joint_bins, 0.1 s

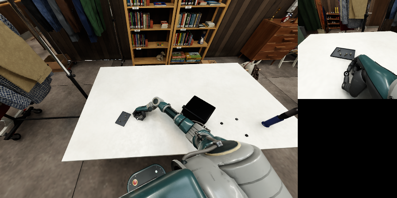R joints 18 28 -27 73 84 -62 -33, 483 -81 -2, -34 46 -82, 76 65 5, 5, tips 18 32 106, 18 60 108, 6 44 70, -10 41 62, -21 39 57. Torso joints 760. Base. Head -22 52. Camera 122 -32 714, 57 -23 -79, -38 -93 0

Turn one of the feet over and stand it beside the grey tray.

128 128 128 128 128 128 128 21 128 127 128 128 129 128 128 128 128 128 128 128 128 128 128 128 128 128 128 128 128
